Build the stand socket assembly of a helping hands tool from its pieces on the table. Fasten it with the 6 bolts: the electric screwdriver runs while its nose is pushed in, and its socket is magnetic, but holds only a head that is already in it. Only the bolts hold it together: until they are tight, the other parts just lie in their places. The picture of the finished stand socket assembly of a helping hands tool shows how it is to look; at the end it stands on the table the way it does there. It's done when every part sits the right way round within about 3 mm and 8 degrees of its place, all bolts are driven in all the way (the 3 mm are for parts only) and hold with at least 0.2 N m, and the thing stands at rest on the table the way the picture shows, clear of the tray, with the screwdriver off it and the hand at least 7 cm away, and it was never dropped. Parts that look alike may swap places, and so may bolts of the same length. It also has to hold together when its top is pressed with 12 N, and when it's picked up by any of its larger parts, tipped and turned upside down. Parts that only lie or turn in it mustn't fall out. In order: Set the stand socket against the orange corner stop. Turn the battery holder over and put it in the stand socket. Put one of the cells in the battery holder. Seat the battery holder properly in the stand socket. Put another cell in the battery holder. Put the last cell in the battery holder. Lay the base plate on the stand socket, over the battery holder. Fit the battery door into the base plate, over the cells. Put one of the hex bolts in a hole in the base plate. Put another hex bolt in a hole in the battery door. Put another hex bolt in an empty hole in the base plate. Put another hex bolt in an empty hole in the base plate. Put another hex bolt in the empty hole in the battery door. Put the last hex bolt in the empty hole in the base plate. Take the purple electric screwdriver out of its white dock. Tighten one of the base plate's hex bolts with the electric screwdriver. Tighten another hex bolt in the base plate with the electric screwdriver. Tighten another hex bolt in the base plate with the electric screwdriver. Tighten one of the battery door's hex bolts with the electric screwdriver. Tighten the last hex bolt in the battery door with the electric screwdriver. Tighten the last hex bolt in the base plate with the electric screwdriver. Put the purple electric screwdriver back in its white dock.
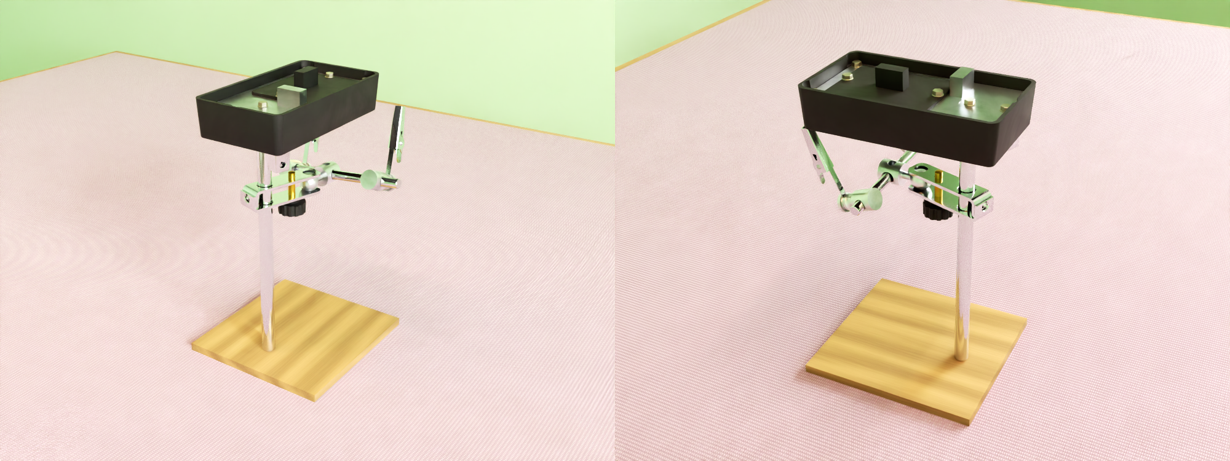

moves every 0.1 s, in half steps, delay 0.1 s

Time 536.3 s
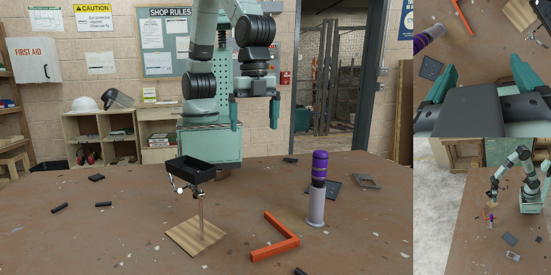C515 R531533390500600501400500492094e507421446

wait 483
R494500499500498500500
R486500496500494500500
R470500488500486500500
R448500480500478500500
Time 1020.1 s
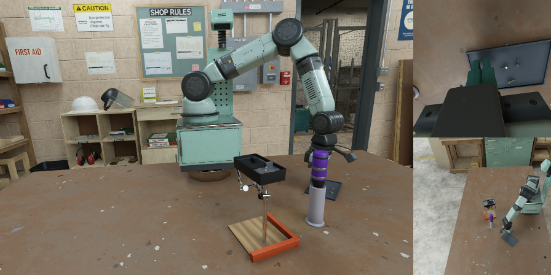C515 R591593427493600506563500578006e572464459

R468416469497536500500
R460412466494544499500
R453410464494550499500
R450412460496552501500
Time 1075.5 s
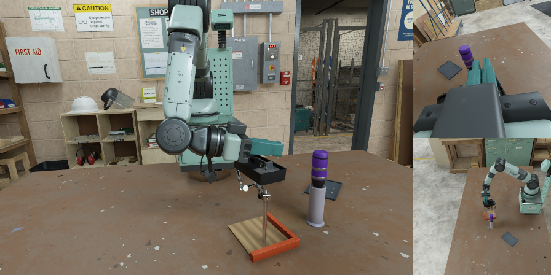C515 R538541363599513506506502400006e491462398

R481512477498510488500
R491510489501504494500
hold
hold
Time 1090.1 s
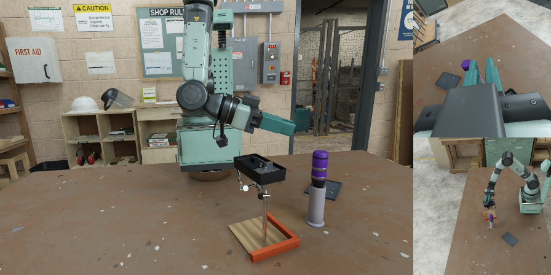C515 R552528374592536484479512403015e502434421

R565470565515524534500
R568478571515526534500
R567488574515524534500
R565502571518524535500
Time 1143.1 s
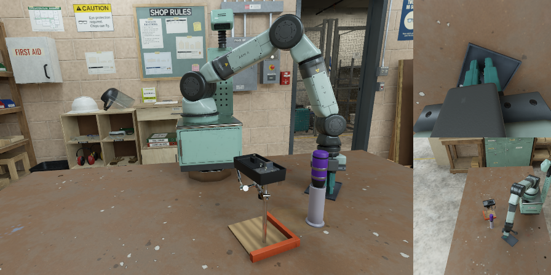C515 R600599421498599490401499514012e567467441

R500506500
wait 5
R498506501
R498510501
R500500500
hold
hold
hold
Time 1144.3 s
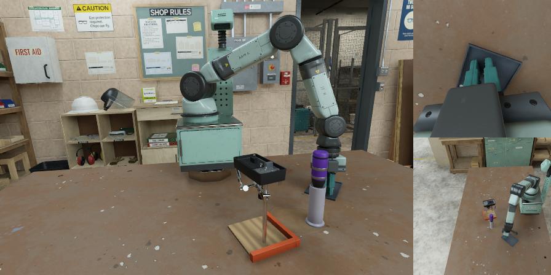C515 R600599421498599490401500514012e568468441

hold
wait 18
R498496501
R498490501
R500484500
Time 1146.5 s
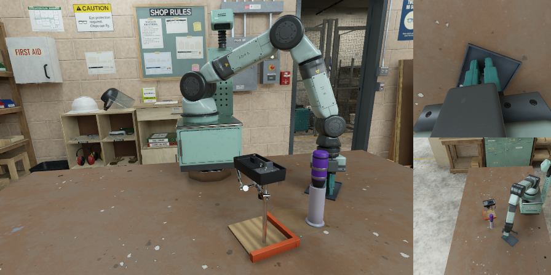C515 R600599422498599490401500514012e567467441

R502482499
R500482500
R500484500
R500490500
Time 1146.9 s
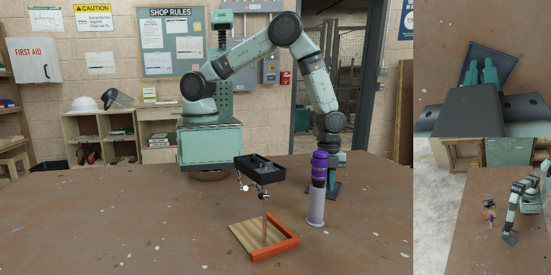C515 R600595422498599490401499514012e566465441

R502496499
hold
R500504500
R500504500
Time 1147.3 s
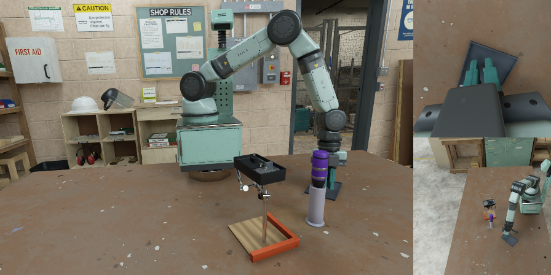C515 R600595421498599490401500514012e566464441

hold
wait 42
R500502500
R501506502
R501510502
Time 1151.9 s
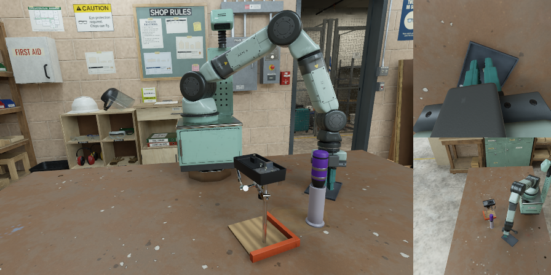C515 R600595421498599490401499514012e566465441

R500514500
R499518498
R500518500
R500514500
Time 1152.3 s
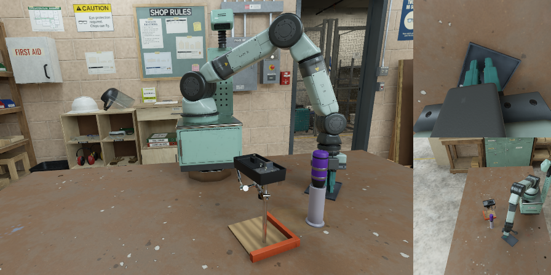C515 R600598421498599490401499514012e568467441

R500508500
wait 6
R499506498
R499508498
R500500500
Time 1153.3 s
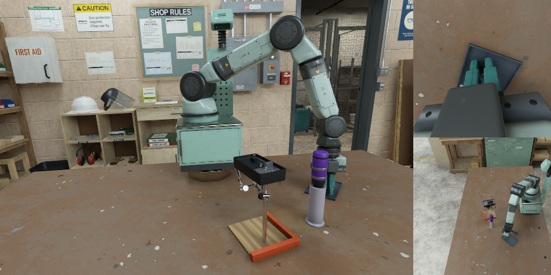C515 R600599421498599490401500514012e568468441

hold
hold
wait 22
R498496501
R498490501
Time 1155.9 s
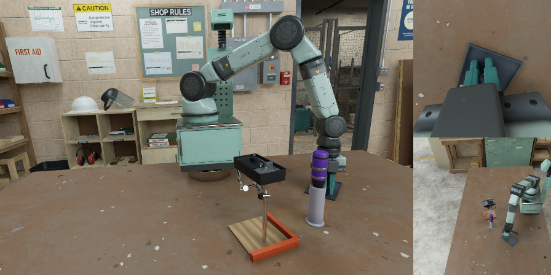C515 R600599422498599490401499514012e568467441

R500484500
R500482500
R500482500
R499484498
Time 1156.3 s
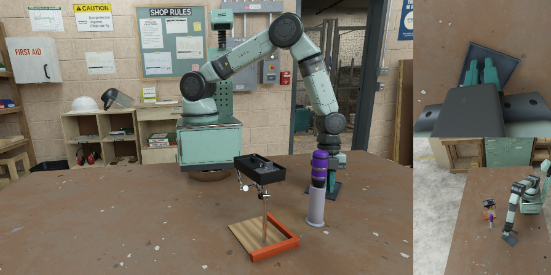C515 R600596422498599490401500514012e566465441

R499490498
R500496500
hold
R500502500
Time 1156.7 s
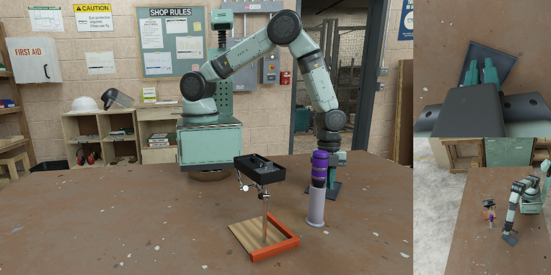C515 R600594422498599490401500514012e566464441

R500502500
hold
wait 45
R500504500
R500508500
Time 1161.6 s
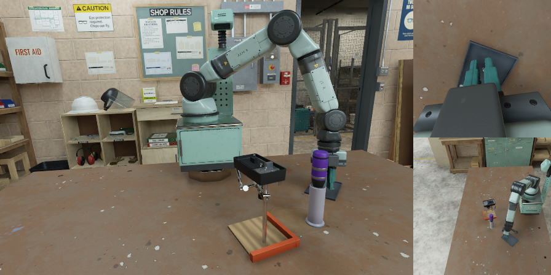C515 R600595422498599490401500514012e566464441

R500514500500498500500
R501516502
R500518500
R500518500
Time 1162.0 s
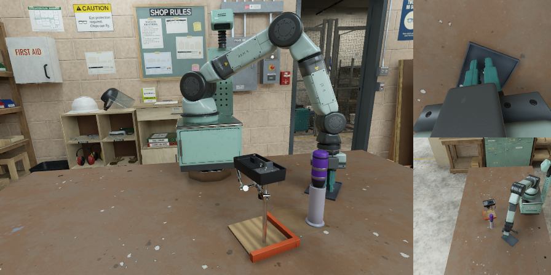C515 R600597422498599490401500513012e567466441

R500512500
R500506500
hold
hold
hold
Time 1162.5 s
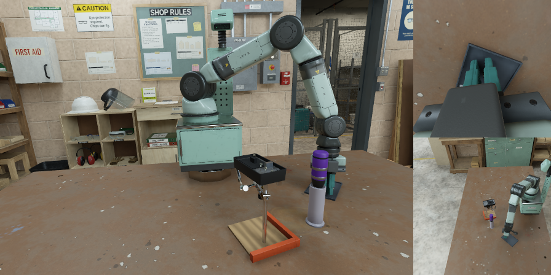C515 R600599422498599490401500513011e568468441

hold
hold
R500504500
R500508500
R500510500
R500500500
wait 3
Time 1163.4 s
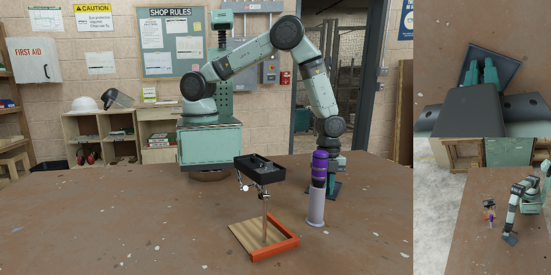C515 R600599422498599490401499513012e568468441

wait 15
R500498500
R500494500
R500490500
R500486500
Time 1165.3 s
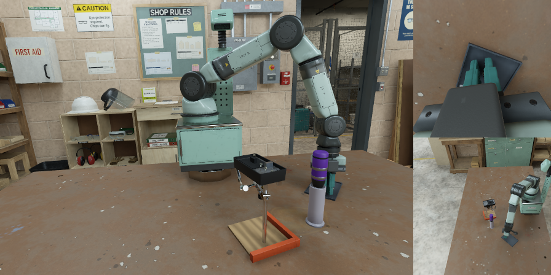C515 R600599422498599490401500513012e568467441

R500482500
R500482500
R500486500
R500492500
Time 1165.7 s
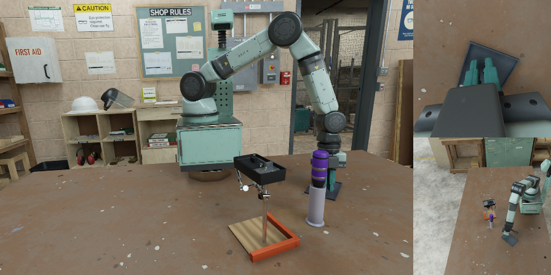C515 R600595422498599490401499513012e566464442

hold
R500502500
R500504500
hold
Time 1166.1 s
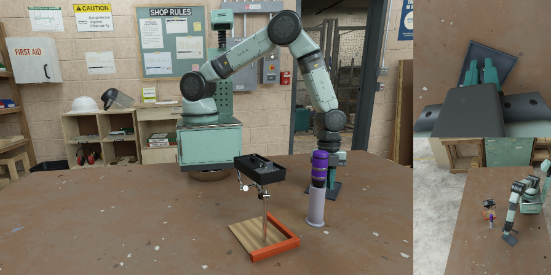C515 R600595422498599490401499513012e566464442

hold
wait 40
R502504499
R502508499
R500514500
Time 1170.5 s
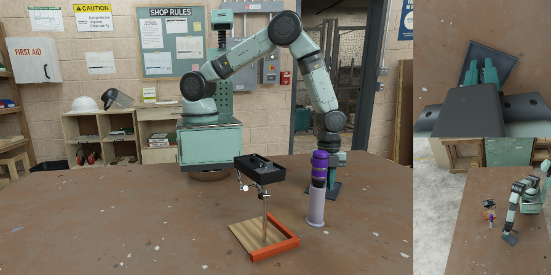C515 R600595422498599490401500513012e566464442

R498516501
R500518500500502500500
R500514500
R500510500
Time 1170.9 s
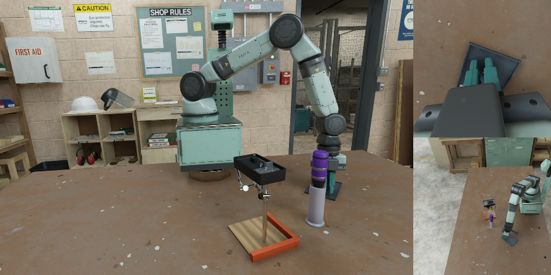C515 R600599422498599490401500514012e568468441

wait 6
R500504500
R500508500
R500510500
R500500500
hold
hold
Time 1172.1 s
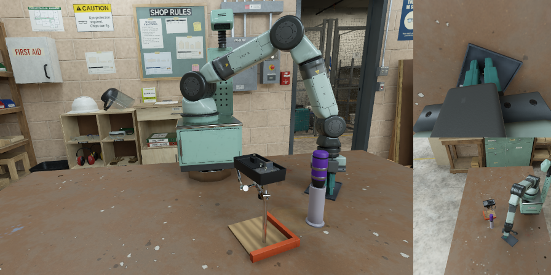C515 R600599422498599490401500514012e568468441

hold
hold
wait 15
R500498500
R500494500
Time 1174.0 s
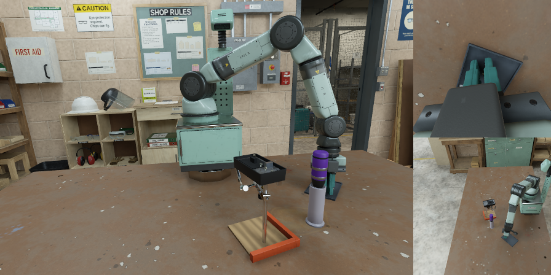C515 R600599422498599490401500514012e568468441

R500490500
R500486500
R500482500
R500482500
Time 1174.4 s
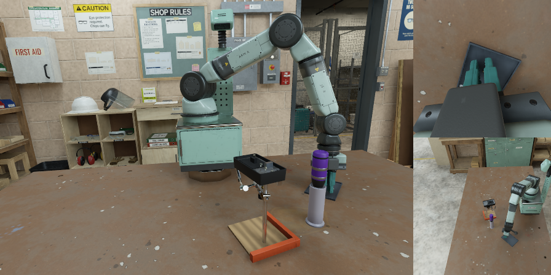C515 R600597422498599490401500514012e567466442

R500486500
R500490500
hold
R498500501
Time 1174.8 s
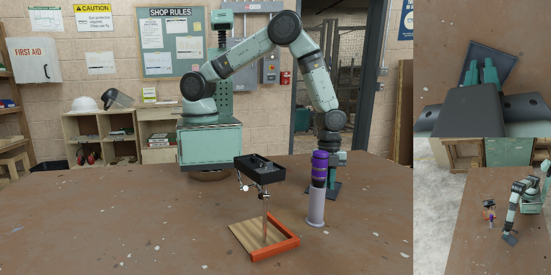C515 R600594422498599490401500514012e566464442

R498504501
hold
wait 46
R500502500
R500506500
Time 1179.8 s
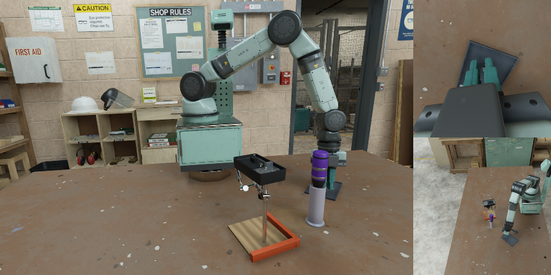C515 R600595422498599490401500514012e566464442

R500510500500498500500
R501514502
R501516502
R500518500
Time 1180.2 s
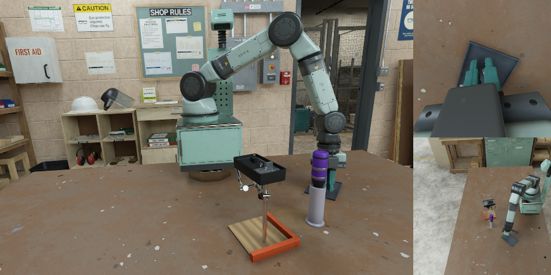C515 R600597422498599490401500513012e567466442

R499514498
R500510500
hold
hold
